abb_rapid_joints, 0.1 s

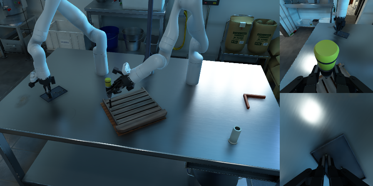R joints -30 39 5 111 -6 30 -20, 414 -559 28, 0 0 -100, -86 -51 0, 5. L joints 23 39 -7 107 -93 37 -43, 481 -122 178, 11 -80 -58, -99 -13 -1, 31. Camera 1415 219 914, -78 -15 -61, -19 98 0
T_ROB_R: MoveAbsJ [-29.8,39.5,4.8,111.1,-6.2,29.8,-20.2], vmax, fine, tool0;
T_ROB_R: g_MoveTo 4.7;
T_ROB_L: MoveAbsJ [22.6,38.5,-7.4,107.2,-92.9,37.3,-43.2], vmax, fine, tool0;
T_ROB_L: g_MoveTo 31.4;

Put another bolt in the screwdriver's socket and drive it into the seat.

T_ROB_R: MoveAbsJ [-29.8,39.6,4.7,111.1,-6.3,29.7,-20.2], vmax, fine, tool0;
T_ROB_R: g_MoveTo 3.0;
T_ROB_L: MoveAbsJ [22.9,38.5,-7.4,106.9,-92.5,37.1,-44.0], vmax, fine, tool0;
T_ROB_L: g_MoveTo 0.4;
